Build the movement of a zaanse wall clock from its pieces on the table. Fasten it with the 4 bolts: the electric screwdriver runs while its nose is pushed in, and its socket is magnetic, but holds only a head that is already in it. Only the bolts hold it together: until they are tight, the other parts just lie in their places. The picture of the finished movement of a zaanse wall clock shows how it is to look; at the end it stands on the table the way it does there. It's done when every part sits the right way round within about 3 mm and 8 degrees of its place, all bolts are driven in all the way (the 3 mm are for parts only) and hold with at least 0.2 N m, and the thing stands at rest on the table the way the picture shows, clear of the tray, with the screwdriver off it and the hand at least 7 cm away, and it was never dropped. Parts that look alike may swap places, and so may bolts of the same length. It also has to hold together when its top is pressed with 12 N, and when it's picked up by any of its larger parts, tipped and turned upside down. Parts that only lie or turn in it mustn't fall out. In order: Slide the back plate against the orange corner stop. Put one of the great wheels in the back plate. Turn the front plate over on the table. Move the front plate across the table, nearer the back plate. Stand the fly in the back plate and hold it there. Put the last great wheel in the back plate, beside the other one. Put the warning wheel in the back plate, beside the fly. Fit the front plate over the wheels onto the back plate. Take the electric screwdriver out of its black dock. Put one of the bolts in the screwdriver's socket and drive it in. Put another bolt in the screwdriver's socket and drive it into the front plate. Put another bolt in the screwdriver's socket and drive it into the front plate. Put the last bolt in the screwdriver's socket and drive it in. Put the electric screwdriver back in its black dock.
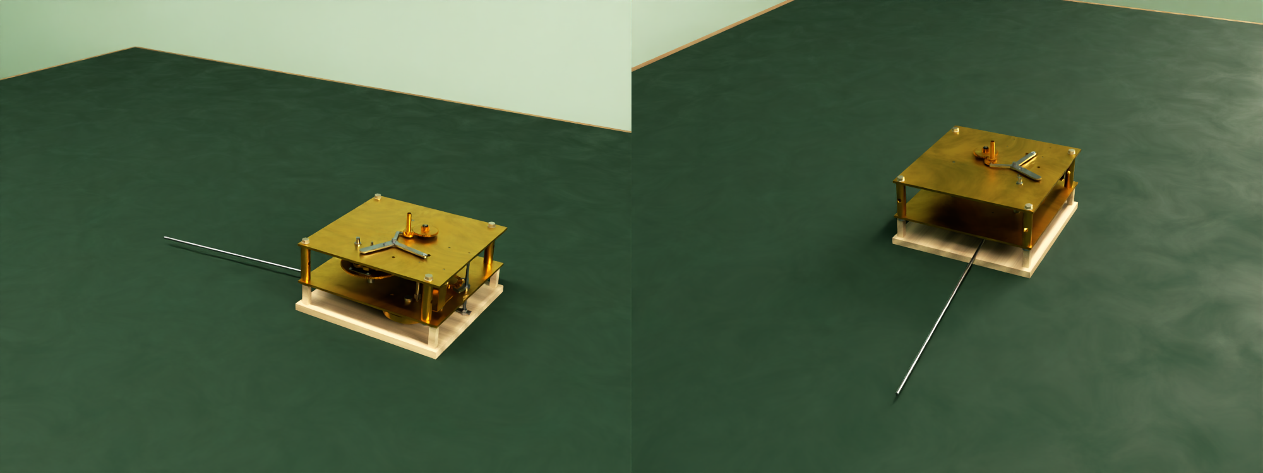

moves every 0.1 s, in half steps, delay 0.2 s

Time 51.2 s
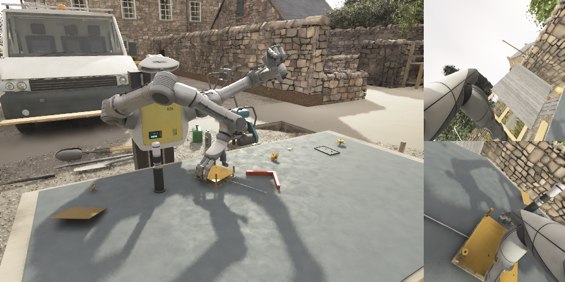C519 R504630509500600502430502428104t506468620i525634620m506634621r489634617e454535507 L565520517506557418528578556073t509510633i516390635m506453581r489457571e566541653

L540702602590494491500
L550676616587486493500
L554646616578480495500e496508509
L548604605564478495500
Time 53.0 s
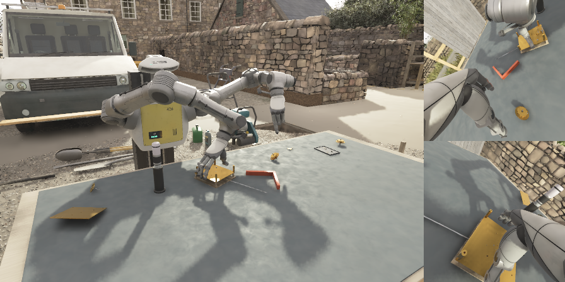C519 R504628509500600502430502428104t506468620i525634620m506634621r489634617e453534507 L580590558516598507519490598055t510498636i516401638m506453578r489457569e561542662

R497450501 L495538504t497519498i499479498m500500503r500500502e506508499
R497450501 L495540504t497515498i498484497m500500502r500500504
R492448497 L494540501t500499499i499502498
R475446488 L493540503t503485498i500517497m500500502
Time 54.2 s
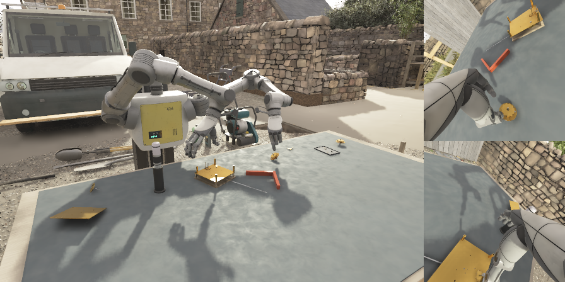C519 R493601504500600502431502428104t506468620i525634620m506634621r489634617e437515503 L579616559516598508519489598025t514478634i516420636m507453580r489457571e562544662

L497498501
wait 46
L497500501
L498506503500498500500
L498518506500496500500
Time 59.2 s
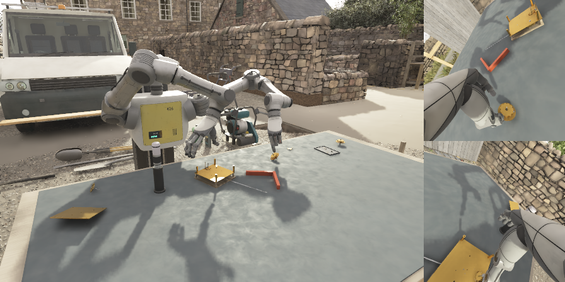C519 R493602504500600502430502428104t506468620i525634620m506634621r489634617e437515503 L579617559516598508519489598028t514480634i516418636m507453580r489457571e562544662

L499530509500492500500
L500534507498492499500
L500532507498494499500
L501526506
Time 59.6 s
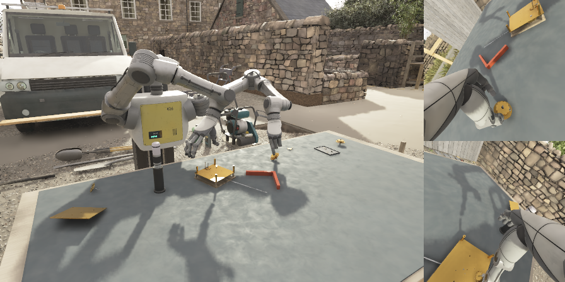C519 R493602504500600502430502428104t506468620i525634620m506634621r489634617e437515503 L580622560516598509515489598028t514480634i516418636m507453580r489457571e562544662

L502520504500498500500
L502514504
L501508503
L499502502
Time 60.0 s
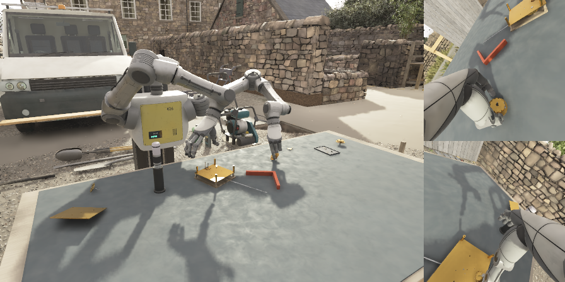C519 R493602504500600502430502428104t506468620i525634620m506634621r489634617e437515503 L580627561516598509513489599028t514480634i516418636m507453580r489457571e563544661

hold
hold
hold
hold
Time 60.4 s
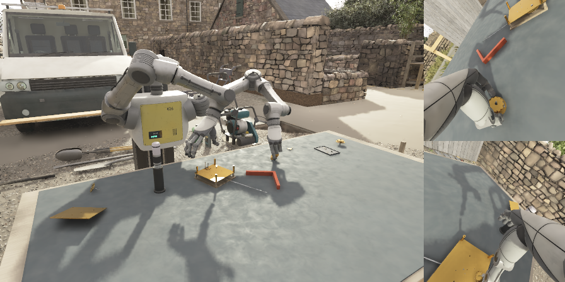C519 R493602504500600502430502428104t506468620i525634620m506634621r489634617e437515503 L581628561516598509513489599028t514480634i516418636m507453580r489457571e563545661

hold
Lt500498500i500503500
Lt501495500i500506500
hold
Lt500499500i500502500
L499498502t500496499i501506499m500500499r500500499
Lt500494499i501507498m500500497r500500497
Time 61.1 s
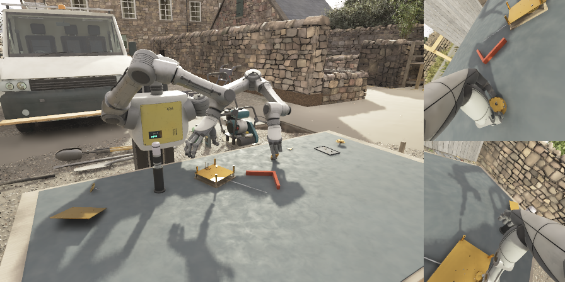C519 R493602504500600502430502428104t506468620i525634620m506634621r489634617e437515503 L581628561516598509513489599024t514477634i516421636m507453580r489457571e563545661

Lt500493499i500509498
Lt500493499i500507499m500500497r500500497
R497498501 Lt500492499i500508499m500500497r500500497
Lt500490498i501509498m500500497r500500497
